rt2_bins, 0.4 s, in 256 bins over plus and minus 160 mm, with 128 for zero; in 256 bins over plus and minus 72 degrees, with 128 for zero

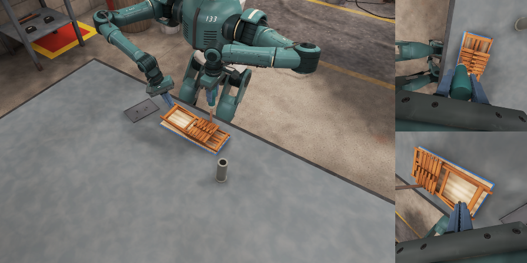R 378 24 859, -8 45 -89, 59 -70 -40, 2. L 328 207 960, -1 1 -100, 100 1 -1, 34. Base. Camera 1038 621 1704, -53 -37 -76, -57 82 0

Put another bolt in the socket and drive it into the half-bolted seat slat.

0 129 171 119 145 87 183 255 128 128 127 128 128 128 255 128 128 128
